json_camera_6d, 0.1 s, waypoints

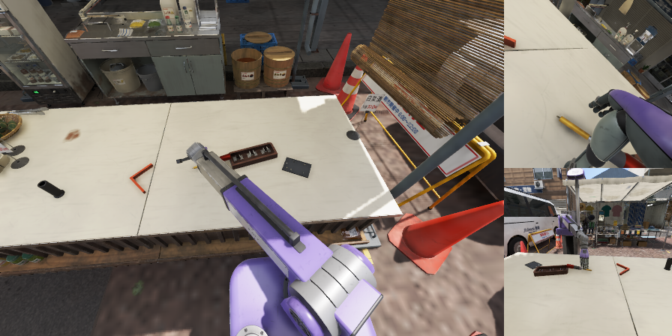R -281 -32 1054, 0 60 80, -27 -77 57, 93, tips 16 -10 122, 21 104 119, 4 104 123, -12 102 121, -29 99 100. Base. Head -5 54. Camera 1653, 0 -59 -81
{"arm": {"position": [-0.281, -0.032, 1.054], "rotation": [-0.962, 0.221, -0.162, -0.274, -0.772, 0.573], "gripper": 0.093, "thumb": [0.016, -0.010, 0.122], "index": [0.021, 0.104, 0.119], "middle": [0.004, 0.104, 0.123], "ring": [-0.012, 0.102, 0.121], "little": [-0.029, 0.099, 0.100]}, "base": [0.000, 0.000, 0.000], "head": [-0.088, 0.942]}

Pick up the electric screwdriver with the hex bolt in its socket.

{"arm": {"position": [-0.282, -0.032, 1.054], "rotation": [-0.962, 0.221, -0.160, -0.273, -0.772, 0.574], "gripper": 0.093, "thumb": [0.015, -0.010, 0.122], "index": [0.021, 0.104, 0.119], "middle": [0.004, 0.105, 0.123], "ring": [-0.012, 0.106, 0.120], "little": [-0.028, 0.101, 0.099]}, "base": [0.000, -0.001, 0.000], "head": [-0.088, 0.942]}
